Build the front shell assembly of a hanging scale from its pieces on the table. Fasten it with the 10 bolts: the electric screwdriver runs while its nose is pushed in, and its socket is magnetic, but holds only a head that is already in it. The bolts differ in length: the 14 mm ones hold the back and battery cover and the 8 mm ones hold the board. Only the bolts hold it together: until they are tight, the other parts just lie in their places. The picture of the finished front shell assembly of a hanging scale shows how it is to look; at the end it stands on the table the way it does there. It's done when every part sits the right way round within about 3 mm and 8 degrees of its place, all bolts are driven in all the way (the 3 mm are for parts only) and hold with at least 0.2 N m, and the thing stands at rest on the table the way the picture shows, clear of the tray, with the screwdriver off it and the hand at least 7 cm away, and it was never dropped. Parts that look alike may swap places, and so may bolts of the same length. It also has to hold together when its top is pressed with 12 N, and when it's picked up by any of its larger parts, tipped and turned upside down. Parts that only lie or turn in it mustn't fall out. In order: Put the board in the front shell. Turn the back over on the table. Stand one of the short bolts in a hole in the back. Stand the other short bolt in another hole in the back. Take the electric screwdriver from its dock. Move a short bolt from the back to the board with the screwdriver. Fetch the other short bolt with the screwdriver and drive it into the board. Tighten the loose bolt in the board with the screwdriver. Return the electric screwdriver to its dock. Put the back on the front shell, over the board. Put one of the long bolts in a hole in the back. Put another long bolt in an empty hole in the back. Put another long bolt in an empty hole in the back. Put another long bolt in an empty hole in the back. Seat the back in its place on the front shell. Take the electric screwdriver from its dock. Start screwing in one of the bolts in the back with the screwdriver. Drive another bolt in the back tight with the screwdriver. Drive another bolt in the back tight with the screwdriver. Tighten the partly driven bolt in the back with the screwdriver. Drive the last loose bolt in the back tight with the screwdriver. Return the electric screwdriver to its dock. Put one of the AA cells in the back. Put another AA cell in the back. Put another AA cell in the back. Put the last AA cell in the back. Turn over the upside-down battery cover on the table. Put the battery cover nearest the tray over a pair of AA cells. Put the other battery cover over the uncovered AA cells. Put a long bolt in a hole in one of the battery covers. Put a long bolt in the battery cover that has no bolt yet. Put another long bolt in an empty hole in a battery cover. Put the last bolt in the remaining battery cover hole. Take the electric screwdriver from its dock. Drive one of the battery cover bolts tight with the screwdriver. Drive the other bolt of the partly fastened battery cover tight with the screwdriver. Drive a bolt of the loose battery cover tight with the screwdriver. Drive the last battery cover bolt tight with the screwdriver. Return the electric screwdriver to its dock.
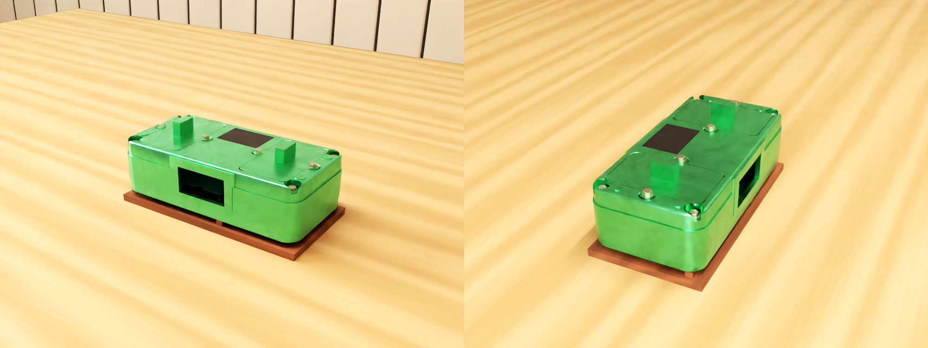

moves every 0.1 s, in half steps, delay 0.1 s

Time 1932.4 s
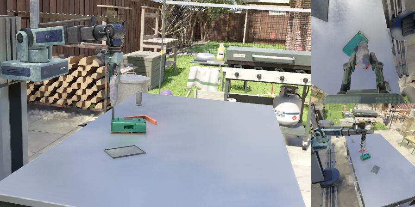C513 R454579687502600500418502557037e434525701

hold
R500510500
hold
R500510500
hold
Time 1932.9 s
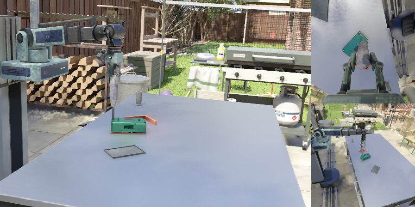C513 R454579687502600500418502557037e434525701

hold
R500510500
hold
R500510500
hold
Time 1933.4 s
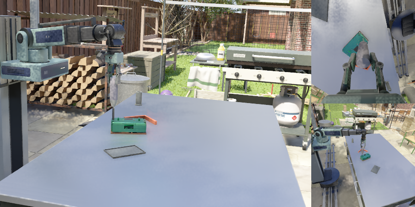C513 R454579687502600500418502557037e434525701

hold
R500510500
hold
R500510500
hold
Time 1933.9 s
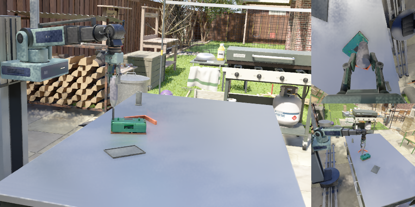C513 R454579687502600500418502557037e434525701

hold
R500510500
hold
hold
hold
